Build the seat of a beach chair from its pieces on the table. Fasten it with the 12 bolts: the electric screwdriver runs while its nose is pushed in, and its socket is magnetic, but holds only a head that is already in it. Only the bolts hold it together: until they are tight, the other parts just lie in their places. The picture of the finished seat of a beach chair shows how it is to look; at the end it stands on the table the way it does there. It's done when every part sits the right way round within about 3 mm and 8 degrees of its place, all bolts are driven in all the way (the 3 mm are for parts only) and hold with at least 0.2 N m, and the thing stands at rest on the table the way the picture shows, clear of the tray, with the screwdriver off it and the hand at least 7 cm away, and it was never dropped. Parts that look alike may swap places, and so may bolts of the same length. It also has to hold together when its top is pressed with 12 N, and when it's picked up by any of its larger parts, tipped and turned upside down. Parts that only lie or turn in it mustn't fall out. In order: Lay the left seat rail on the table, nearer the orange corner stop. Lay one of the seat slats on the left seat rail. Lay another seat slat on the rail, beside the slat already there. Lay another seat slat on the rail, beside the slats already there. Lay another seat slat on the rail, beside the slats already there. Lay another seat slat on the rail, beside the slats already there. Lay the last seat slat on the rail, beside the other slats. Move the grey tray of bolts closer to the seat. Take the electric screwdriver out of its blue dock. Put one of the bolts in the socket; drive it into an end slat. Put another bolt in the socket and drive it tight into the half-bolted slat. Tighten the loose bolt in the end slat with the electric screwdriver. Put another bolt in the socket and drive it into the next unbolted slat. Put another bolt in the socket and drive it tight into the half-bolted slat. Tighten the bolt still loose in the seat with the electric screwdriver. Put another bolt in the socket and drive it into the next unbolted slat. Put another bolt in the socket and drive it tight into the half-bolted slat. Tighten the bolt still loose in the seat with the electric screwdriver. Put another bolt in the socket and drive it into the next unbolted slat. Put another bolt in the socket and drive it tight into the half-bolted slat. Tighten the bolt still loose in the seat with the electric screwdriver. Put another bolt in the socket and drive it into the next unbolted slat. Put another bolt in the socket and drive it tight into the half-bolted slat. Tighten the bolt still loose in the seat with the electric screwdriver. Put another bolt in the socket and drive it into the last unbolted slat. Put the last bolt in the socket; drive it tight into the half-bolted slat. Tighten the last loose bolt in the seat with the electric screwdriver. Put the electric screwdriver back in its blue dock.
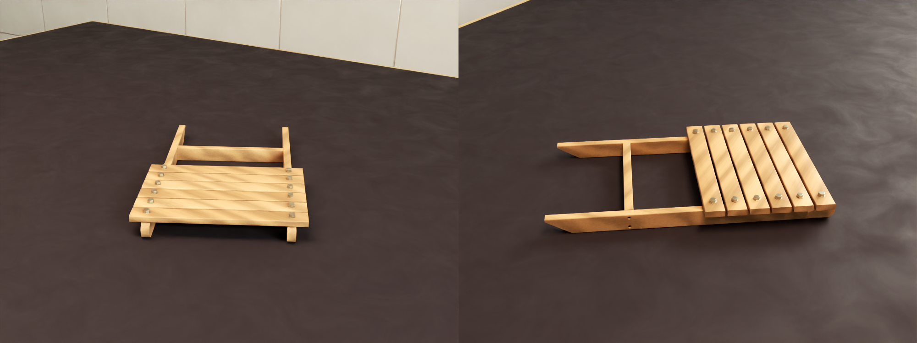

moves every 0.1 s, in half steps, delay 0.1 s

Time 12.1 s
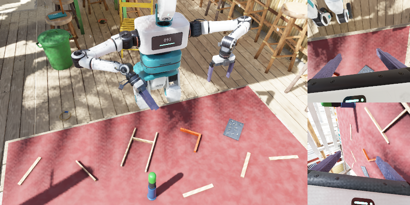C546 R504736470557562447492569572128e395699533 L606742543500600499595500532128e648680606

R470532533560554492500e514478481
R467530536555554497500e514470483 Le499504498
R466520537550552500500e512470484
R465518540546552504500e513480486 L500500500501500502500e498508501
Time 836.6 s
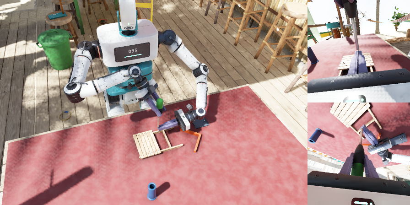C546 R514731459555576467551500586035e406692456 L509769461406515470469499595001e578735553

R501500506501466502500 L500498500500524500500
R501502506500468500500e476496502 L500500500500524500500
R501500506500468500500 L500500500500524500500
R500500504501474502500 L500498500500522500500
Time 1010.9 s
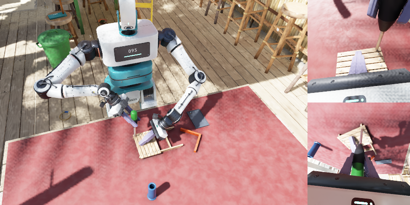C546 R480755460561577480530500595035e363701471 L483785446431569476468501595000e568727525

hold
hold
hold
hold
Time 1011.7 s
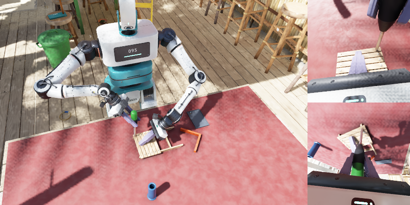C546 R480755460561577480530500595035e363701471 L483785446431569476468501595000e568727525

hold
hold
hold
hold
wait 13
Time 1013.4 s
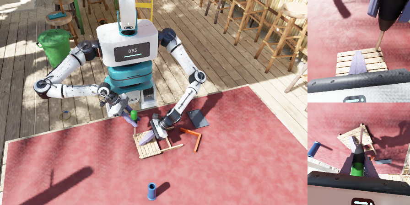C546 R480754460561576480530501595035e363701471 L483785446431569476468501595000e568727525

hold
hold
hold
hold
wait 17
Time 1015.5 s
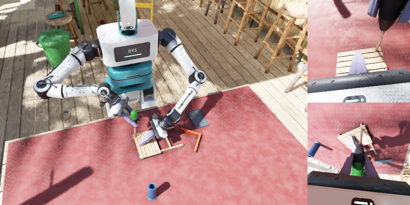C546 R480754460561576480530501595035e363701471 L483785446431569476468501595000e568727525

hold
hold
hold
hold
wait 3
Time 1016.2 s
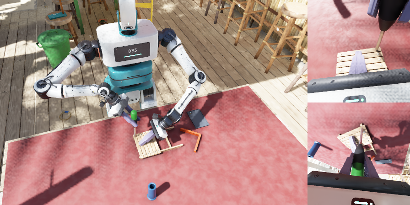C546 R480754460561576480530501595035e363701471 L483785446431569476468501595000e568727525

R501500497
R501496497
R502490499
R502472499
R501452497
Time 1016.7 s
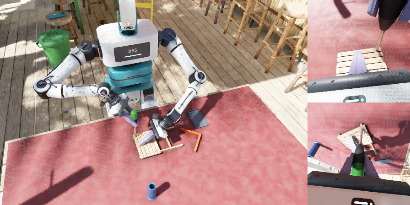C546 R480753460561577481530500595035e363701471 L483785446431569476468501595000e568727525

R502446495500506500500 L505520504
R509442491501514502500 L505518504
R516444484502526504500 L503508505
R523448476502536504500e560474460 L502498504
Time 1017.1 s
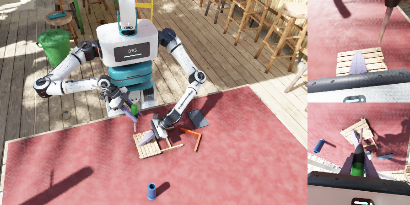C546 R481741459559577476537500593035e365696469 L483785446432569477468501595000e568727525

R528450473500542500500 L504480503500504496500
R529450475500544500500 L506462503494508494500
R528450476499542498500 L517464514482522487500
R527454474496540497500 L529476527469538481500
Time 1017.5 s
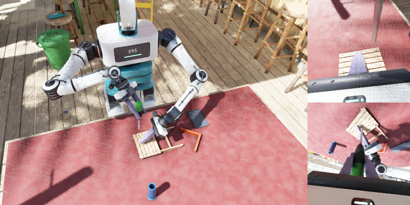C546 R487730453548578460565500576035e381691460 L484780447434571478473505596000e569724524

R520466482495532496500 L542490539460550477500
R513476491495520496500 L549500544455560472500
R506488494499510498500 L551502547454566471500
L549502548454568471506
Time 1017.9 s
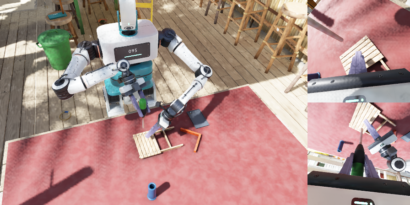C546 R491723450540576449579500561035e394687457 L494778456440578480516537592000e577720529

L549504548457570471500e533474527
L549504548459572472507
L551504547459574472500
L551506547462574473500
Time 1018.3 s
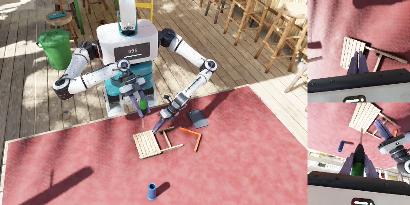C546 R492723449540576449579499561035e395687457 L504778466448584483567552553004e584715536

L551504547465574474500
L551504547467576473500
L553504546468578474500e523472529
L553502546470580475504
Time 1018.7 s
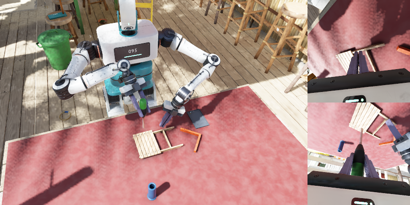C546 R492723449540576449579499561035e395687457 L515779477458590486591541492004e589710544

L551502547473580476500
L551502547474580478500
L553502546476582477500
L553502546479582478500
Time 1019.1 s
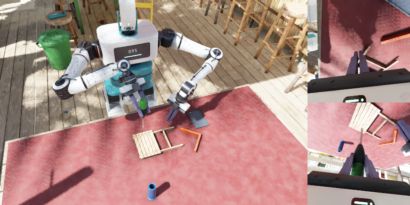C546 R492723449540576449579499561035e395687457 L527780488467594489573518434006e594705552

L552502544481582478500
L551502547484584479503e512474534
L551500547485584481500
L553500546487584480500
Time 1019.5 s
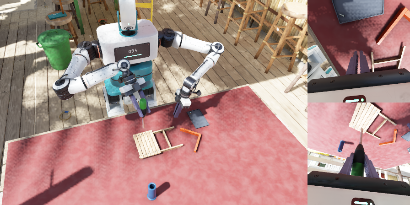C546 R492723449540576449579499561035e395687457 L538780499478597493520498402008e597700560

L551502547489586481500
L553502546492586482500
L553502546495586482500
L553502546498584483505
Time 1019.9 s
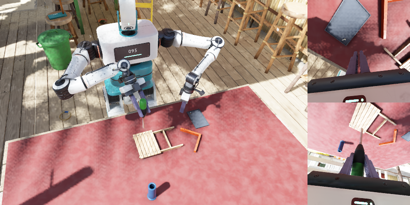C546 R492723449540576449579499561035e395687457 L550780509489599496455492411008e598696570

L547506545498580485500
L543510540499574487500
L533518530501554490500
L521528518502532495497
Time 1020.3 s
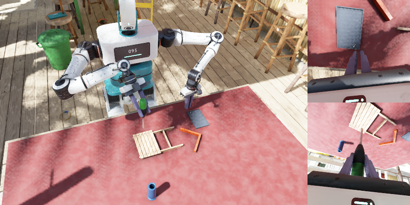C546 R492723450540576449579499561035e395687457 L560782518498600499413498450013e598692579

L508528507501516497500
L503522501
L500512500500500500507
hold
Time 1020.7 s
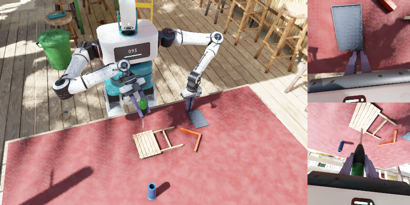C546 R492723449540576449579499561035e395687457 L562787520500600500408500460009e598693580

hold
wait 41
L502502495500502500500
L506504485500504500500
L511504474501508502500
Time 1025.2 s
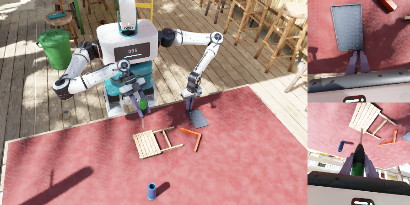C546 R492723450540576449579499561035e395687457 L562788519500600500408500460010e598694579

L513506465501510502500
L512510468500508500500e500504470
L511510474500508500500
L507512484
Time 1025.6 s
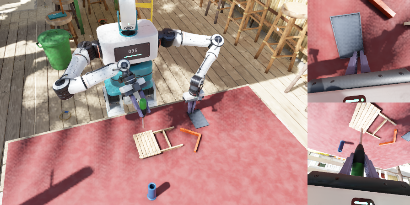C546 R492723449540576449579499561035e395687457 L564789513499600501406500466010e598695574

L503514494
L502512499
L500508500
hold
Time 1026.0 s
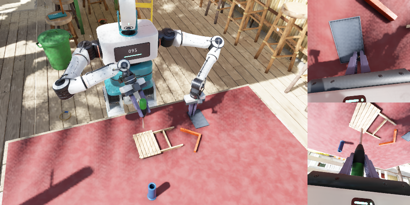C546 R492723450540576449579499561035e395687457 L566792511499600501405499468010e598696572

L498504501
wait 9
L498504501500500500496
hold
hold
hold
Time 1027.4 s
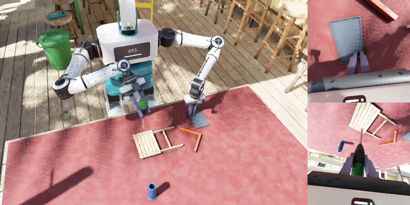C546 R491723450540576449579499561035e395687457 L566792511500600501405500468010e598696571

hold
hold
L500502500500500500497
L500498500500500500505
L500494500500496500500
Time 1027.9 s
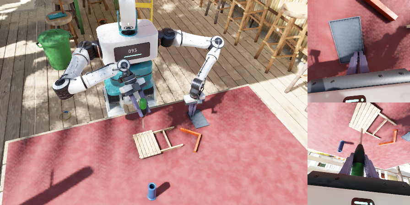C546 R492723450540576449579499561035e395687457 L566792511500600501405500468006e598696571

L500488500500486500500
L500486500500470500500
L501490502500452500500
L501496502500438500500
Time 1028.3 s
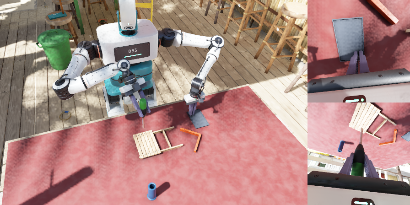C546 R492723450540576449579499561035e395687457 L566790511500600500410500457006e598696572

L501500502500432500500
L503500501500430500500
L502500499500428500500
L501500502500428500500
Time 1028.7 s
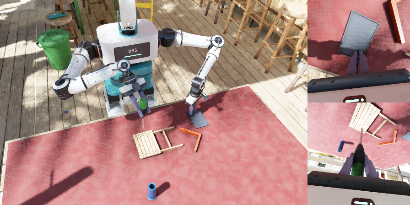C546 R492723449540576449579499561035e395687457 L566790511499600500442500418006e598696573

L501500502500428500500
L502500499500428500500
L501500502500428500500e502496499
Re500496500 L501500502500428500500
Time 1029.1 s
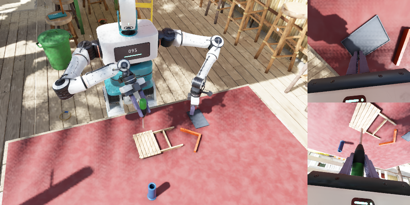C546 R492723450540576449579499561035e395687457 L566790511499600500494500400006e598696574

L502500499500428500500
L501500502500428500500
L500500500500428500500
L502500499500428500500
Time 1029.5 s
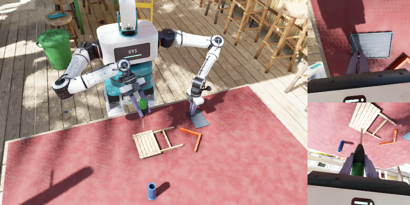C546 R492723449540576449579499561035e395686457 L566790511499600500547500412006e598696574

L501500502500428500500
L501500502500428500500
L500500500500428500500
L500500500500428500500
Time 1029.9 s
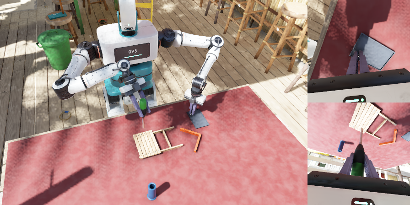C546 R492723449540576449579499561035e395686457 L566790511500600499587500450006e598697574

L503500501500430500500
L503500501500428500500
L501500502500428500500
L501500502500430500500e500494500
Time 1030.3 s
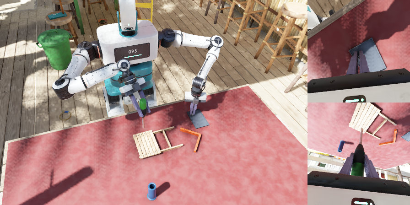C546 R492723449540576449579499561035e395686457 L566790511500600499600500503006e598697575

L501500502500430500500
L500504500500440500500
L500508500500456500500
L502510499500472500500
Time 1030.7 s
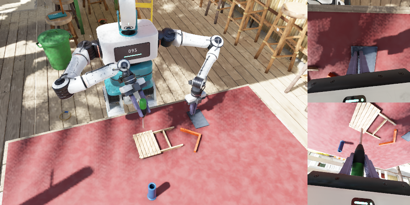C546 R492723450540576449579499561035e395686457 L566790511500600499586500551006e598697575

L502510499498486501500
L500508500
L501504502500500500500
L501502502502500499514
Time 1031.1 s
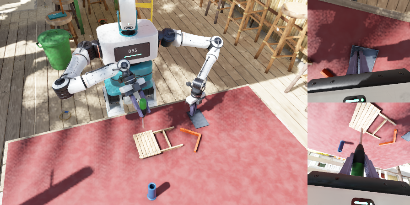C546 R492723450540576449579499561035e395686457 L567792511500600499578501563006e598698575

L500500500500500500505
hold
hold
hold
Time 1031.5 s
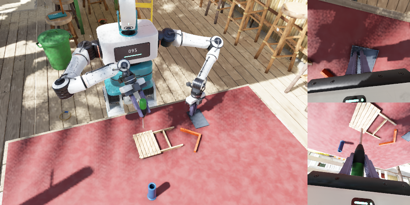C546 R492723449540576449579499561035e395686457 L567792511500600499578501563013e598698574

hold
L500498500500502500500
L503492496500506500500
L506486485500518500500
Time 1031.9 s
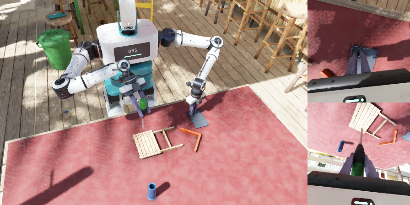C546 R492723449540576449579499561035e395686457 L567792511500600499579501562011e598698574

L510482469500536500500
L513482461500544500500
L513486465500540500500
L510492476500528500500
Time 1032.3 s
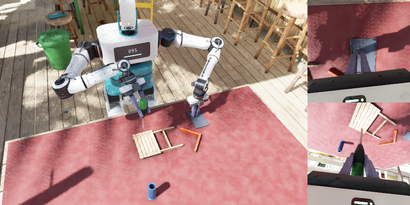C546 R492723449540576449579499561035e395686457 L569788505500600499592501539011e598698571

L505498488
hold
L500500500499500498500
hold
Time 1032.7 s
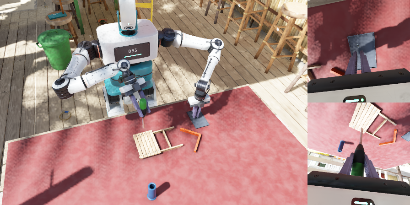C546 R492723449540576449579499561035e395686457 L570788502500600499595500531011e598699569

hold
hold
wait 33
L500502504500496500500
L499504510501488502500
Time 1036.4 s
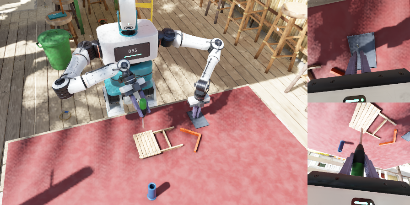C546 R492723449540576449579499561035e395686457 L570788502500600499595500531011e598699569

L497508515501480502500
L497510520500478500500
L500512516500482500500
L501512506
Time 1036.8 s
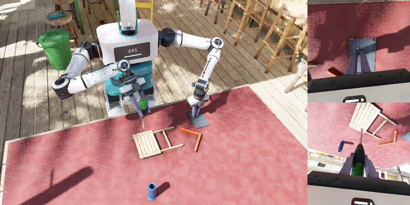C546 R492723450540576449579499561035e395686457 L570790506500600499590500544011e598698571

L501512502500498500500
L498512501
L498508501
L500504500
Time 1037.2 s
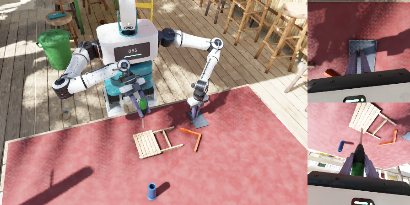C546 R492723449540576449579499561035e395686457 L570792506500600499589501546011e598699571

L502502499500500500489
hold
hold
hold
L498502501
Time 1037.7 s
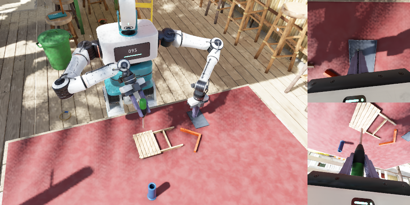C546 R492723450540576449579499561035e395686457 L570792506500600499589500546002e598699571

hold
L498496501
L500486500
L494472494497494504500
L481462486495484512500
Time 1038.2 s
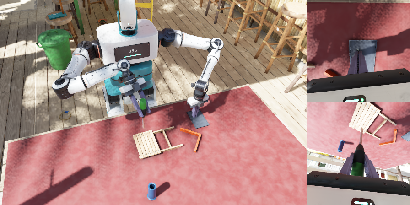C546 R492723449540576449579499561035e395686457 L570791506500600499589501546002e598699572

L459462470490470524500
R501498502 L434472454485454538500
R509500504 L419480444484444550500
R525502509 L413480441486440558500e499498507
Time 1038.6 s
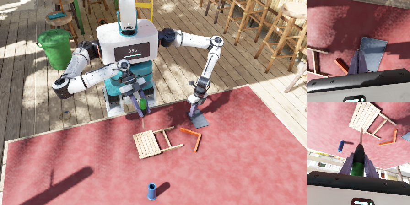C546 R492723450540576449579499561035e395686457 L561783500484598490574519564002e598697574

R542506514 L410480440491440562500
R555508517 L411478437497442565500
R562506521 L411478437504446569500
R563506520 L413476438507450571500
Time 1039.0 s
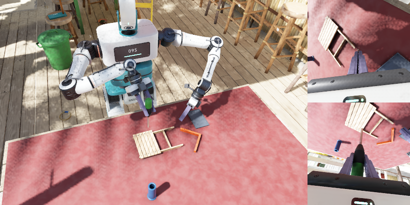C546 R500725452539576449579500561035e405686456 L542779486451582469524547585002e598699574

R553506517 L416474439511456574500
R539504513497500499500 L416474439515460576500
R523500508 L417474441517466577500
L419474444519474576500e454604482
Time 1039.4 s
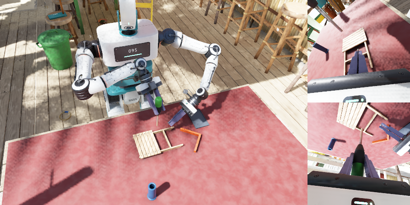C546 R512727456539576448580500561035e418687457 L524774473427550453469536588002e595710569

L433476453518482566500e444604490
L452482467513488548500
L472490483509494529500e466548500
L488496495
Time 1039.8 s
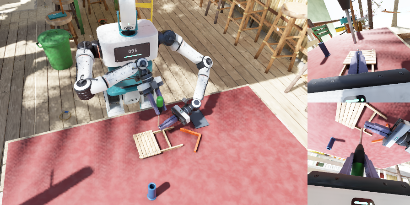C546 R513727456540576448580500561035e419687457 L510769462418518446446504584002e584730566

L497500499
hold
hold
L500500500498500501500
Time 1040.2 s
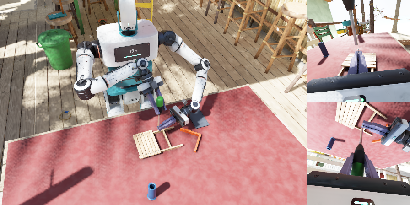C546 R513727457540576448579500561035e419687457 L509769461417514446445500584002e582733566

hold
hold
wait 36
R499502503
R499508503
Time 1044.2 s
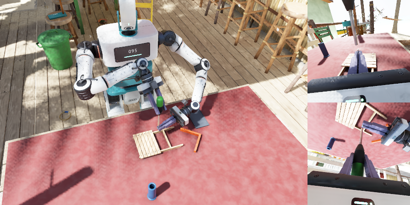C546 R513727457540576448579500561035e419687457 L509769461417514446445500584002e582734566

R497514504
R496514502e496502500
R498512501 L498498501
R499508503
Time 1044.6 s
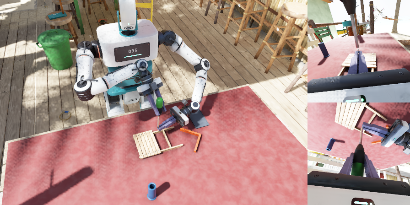C546 R512729457539576448579500561035e419688457 L509769461417514446445500584002e582733566

R498508501
R500504500
R500502500500498500500 Le504506503
R501500502500494500500 L500498500500502500500
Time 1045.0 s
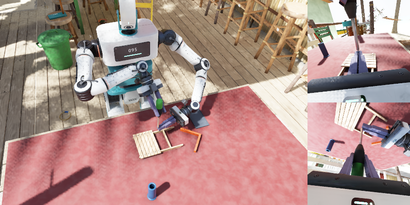C546 R512731457539576448579500561035e419689457 L509769461417514446445500584002e581733566

R501498502500486500500 L502498499500508500500e493510492
R502498504500476500500 L502498499500516500500e485514481
R503500505500470500500 L500502500500522500500
R503498505501468502500e458496498 L500500500500524500500
